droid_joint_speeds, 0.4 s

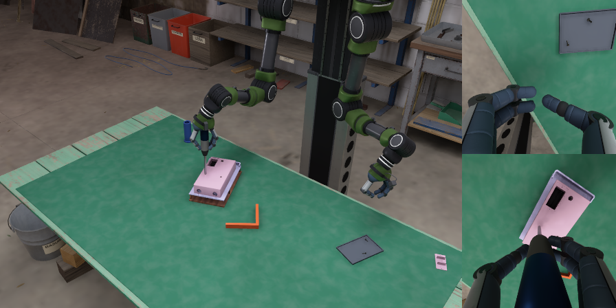R joints -7 6 108 -24 -80 -146, 552 -207 229, 2 -1 -100, -87 50 -2, 26, tips 0 -21 144, 12 22 146, -12 22 146. L joints 65 -15 113 41 -99 92, 265 440 133, 0 0 -100, 87 -50 0, 8, tips 0 13 130, 12 -12 131, -12 -12 131. Torso joints 734. Base. Camera 1633 961 1231, -61 -57 -55, -68 73 -1

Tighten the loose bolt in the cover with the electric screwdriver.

[0.00, 0.01, 0.00, 0.00, -0.01, 0.00, 0.92, 0.000, 0.000, 0.000, 0.000, 0.000, 0.000, 0.000, 0.000, 0.000, -0.01, 0.00, 0.00, 0.00, 0.00, 0.01, 0.93, 0.000, 0.000, 0.000, 0.000, 0.000, 0.000, 0.000, 0.000, 0.000, 0.000, 0.000, 0.000, 0.000]
